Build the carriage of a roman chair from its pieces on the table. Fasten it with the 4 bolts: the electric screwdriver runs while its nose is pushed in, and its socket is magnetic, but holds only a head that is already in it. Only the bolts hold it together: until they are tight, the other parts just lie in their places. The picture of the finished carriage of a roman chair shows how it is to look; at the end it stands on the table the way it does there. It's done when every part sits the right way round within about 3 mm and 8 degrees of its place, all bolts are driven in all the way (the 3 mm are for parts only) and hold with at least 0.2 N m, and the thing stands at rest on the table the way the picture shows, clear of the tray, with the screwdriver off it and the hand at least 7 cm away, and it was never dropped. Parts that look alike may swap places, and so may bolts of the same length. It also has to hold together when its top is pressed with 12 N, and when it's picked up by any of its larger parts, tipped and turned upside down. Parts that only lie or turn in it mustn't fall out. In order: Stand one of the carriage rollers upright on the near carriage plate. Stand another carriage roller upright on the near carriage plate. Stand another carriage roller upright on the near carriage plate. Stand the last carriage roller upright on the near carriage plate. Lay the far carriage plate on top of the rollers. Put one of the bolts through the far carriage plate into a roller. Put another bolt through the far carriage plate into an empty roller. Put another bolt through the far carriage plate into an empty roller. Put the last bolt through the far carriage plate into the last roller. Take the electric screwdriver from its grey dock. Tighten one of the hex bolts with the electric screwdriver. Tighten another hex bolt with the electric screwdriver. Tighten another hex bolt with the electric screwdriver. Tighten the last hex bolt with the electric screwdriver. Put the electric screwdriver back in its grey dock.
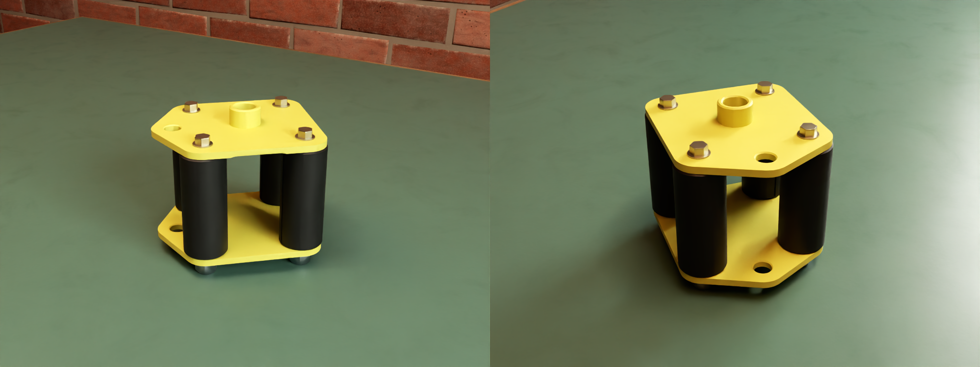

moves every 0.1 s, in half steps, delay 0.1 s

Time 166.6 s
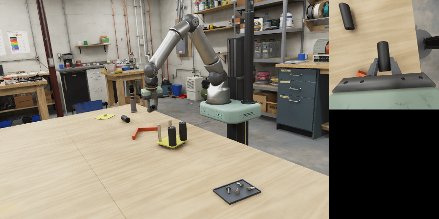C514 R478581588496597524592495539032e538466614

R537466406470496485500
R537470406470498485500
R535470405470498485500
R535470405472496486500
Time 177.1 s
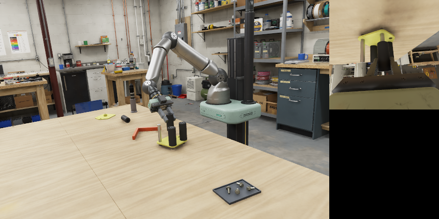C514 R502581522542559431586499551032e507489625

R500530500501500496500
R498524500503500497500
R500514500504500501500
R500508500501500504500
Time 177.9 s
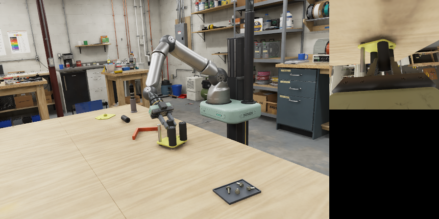C514 R502587522541559431586499551032e504492624

R500502500501500496500
R500504500502500498500
R500504500502500500500
R500504500500500500500
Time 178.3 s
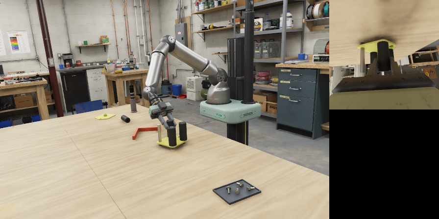C514 R502587522542559432586498551032e504492624

hold
hold
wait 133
R500504500500500500515
hold
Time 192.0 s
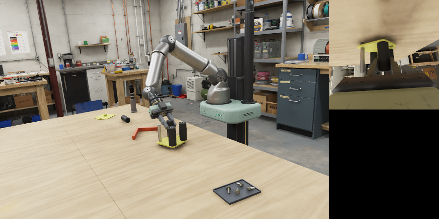C514 R502587522542559431586498551032e504492624

hold
hold
R498498502
R495494505
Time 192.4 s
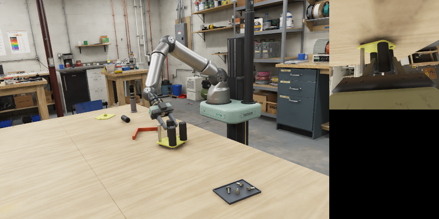C514 R502587522542559431586498551047e504492624

R494486509
R493474515
R489462522
R481452531
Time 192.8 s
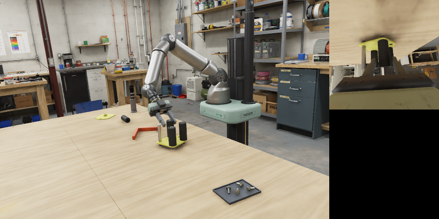C514 R501583524542559431586498551047e505490625

R475446540502500500500
R468446550503500503500
R463450557505500503500
R456458562507500504500
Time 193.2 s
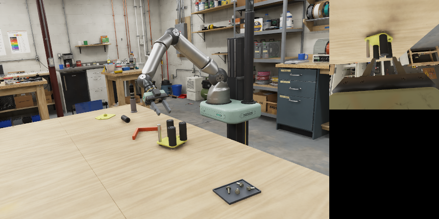C514 R494571534541561432586499551047e512482631

R450470567511500506504
R444484578515500507500
R439494583517502508500
R436502586517502508500
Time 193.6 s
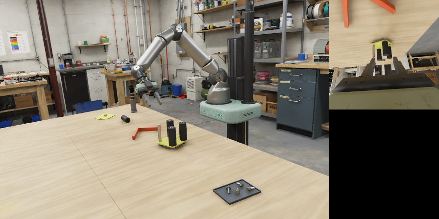C514 R481565553537570439587498550051e518476637

R436504584516500510500
R436510584518500510500
R436514584518500510500
R438520585518502510500
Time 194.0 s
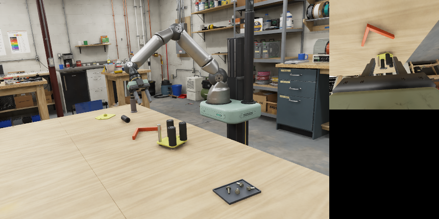C514 R469567570532579448587498549051e518476639

R438526585518502510505
R436530584516500510500
R434536584516500510500
R437538582516502510500
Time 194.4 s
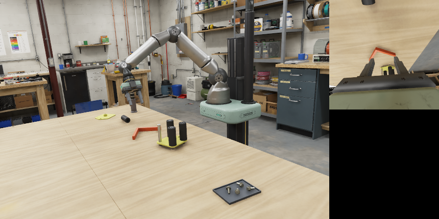C514 R454573589525587458587498549056e514479642

R438540578516502510500
R436542578518502510500
R441540575516502510500
R446538568514500509503
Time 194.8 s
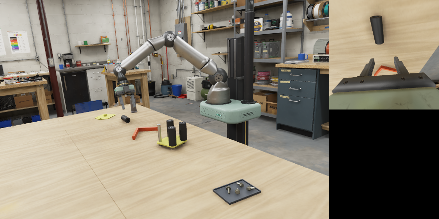C514 R441582607518594470588498547056e508485644

R452538559513500507500
R463532547511502506494
R474526535507502506500
R485518521505500503500
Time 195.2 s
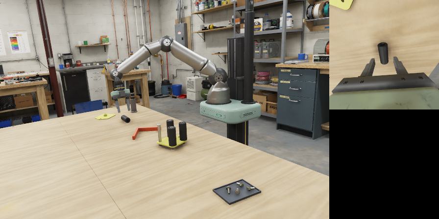C514 R431589619513597478589498546053e503492645

R492512510
R497506503e499500494
R500502502
hold
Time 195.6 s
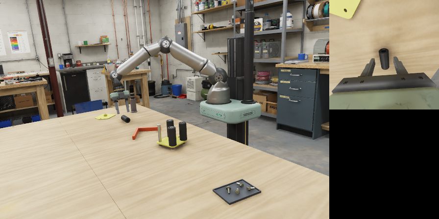C514 R430591621513597479589498546053e501494645

hold
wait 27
R500504500
R502512498
R503520497
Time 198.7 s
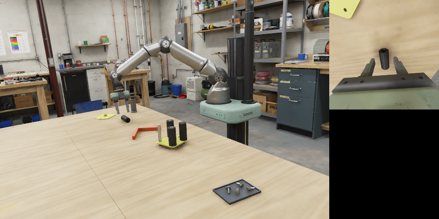C514 R430592621513597479589498546053e501494645

R503526495
R504532493
R504534493500500502500
R504528493
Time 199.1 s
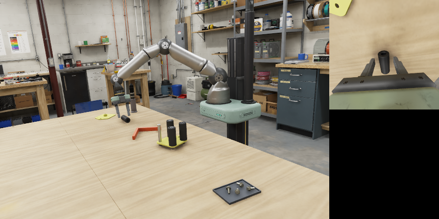C514 R431599620512597479589499547053e500496644

R501520494
R501512496
hold
hold
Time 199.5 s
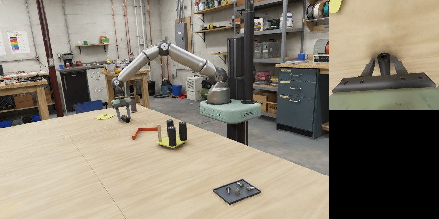C514 R431602619512597479589499546053e499497644

R500500500500500500460
R500500500500500500460
R500500500500500500460
R500500500500500500490
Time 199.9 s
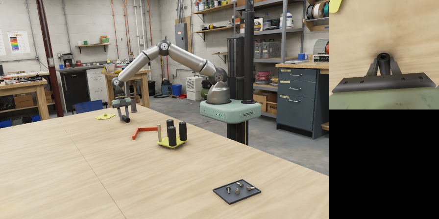C514 R431602619512597479589499546033e499497644

R500500500500500500490
R500500500500500500490
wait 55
R500494500
R500488498500502498500
R506478489499508496500
R513470480499514496500
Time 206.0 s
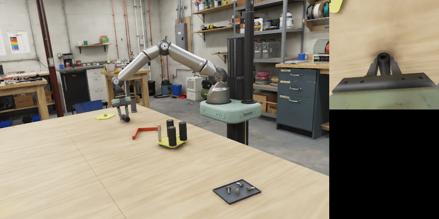C514 R431600618513597479589498545033e499497644

R519464467500524492500
R522462454499532485500
R529462441498540481500
R533464432498548479500
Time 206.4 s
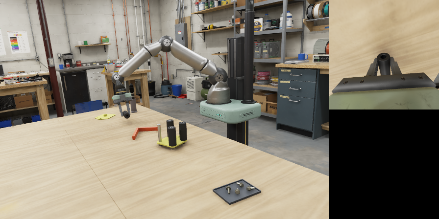C514 R437591608517595475597489521033e504491639

R539468427499552477500
R543472424500556473500
R544472422502556472500
R542474419502554472500
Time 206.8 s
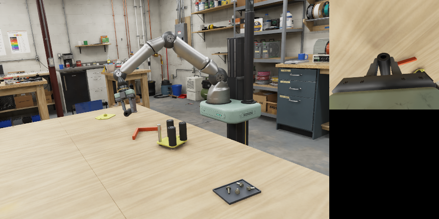C514 R445585593521592468595473485033e507486634

R544474420503554470500
R541474423503554470500
R541474423503554468500
R542472421503554466500
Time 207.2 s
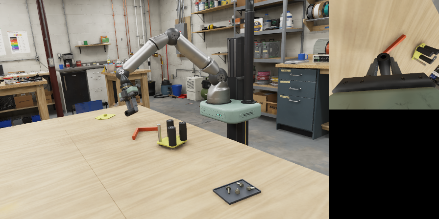C514 R454579574527588460572454448033e512483626

R543472424505552466500
R545472426506550464500
R543472424506550462500
R542474419506550462500
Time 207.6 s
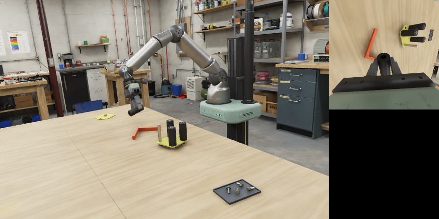C514 R464573557532581452532443425033e516480619

R545474418506548462500
R547474418509548461500
R544474420509548459500e522498464
R541476423509546459500
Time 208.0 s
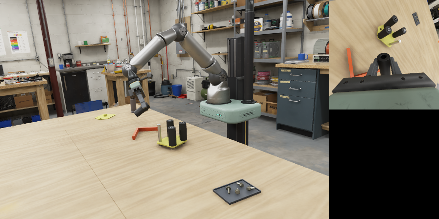C514 R473567538536575444485445418033e520478612

R540476423509544457500
R538476420509542457500
R540478421512542456500
R540482423512542456500
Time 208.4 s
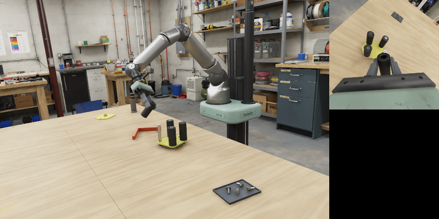C514 R481562520539567437443464426033e524479605

R536492430511536459500
R532500439508530465500
R525506450506526471500
R518508463507520477500
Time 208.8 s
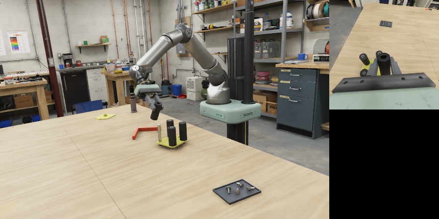C514 R489561505541560431418491443033e526481599

R511512476505512487500
R507512487502506492500
hold
R500502500
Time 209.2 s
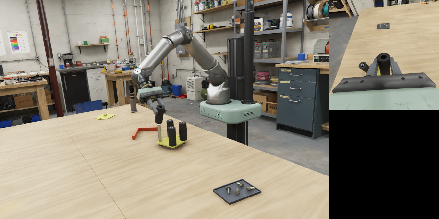C514 R491563501541558430413501450033e525483595

hold
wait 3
R500500500500502500500
hold
hold
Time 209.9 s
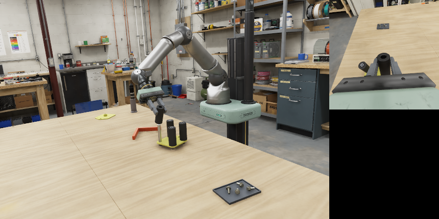C514 R491563501541558430413501450033e525483596

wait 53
R502504500
R504510499500498500500
R502512498
R502510498
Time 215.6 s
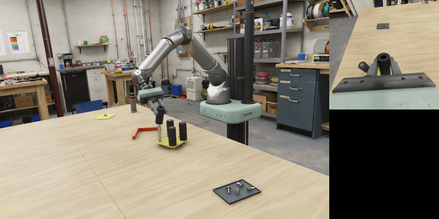C514 R491564501541558430413501450033e525484595

R502508500
R500508502
R499508504
R499504504
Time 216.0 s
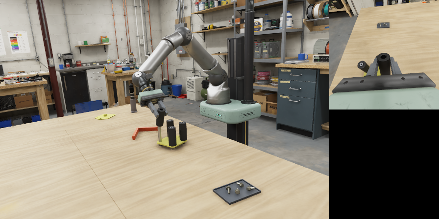C514 R492566501541558430414501450033e525484595

R497502505
R496502509498500500500
R496500509495500497500
R496498509492500492500
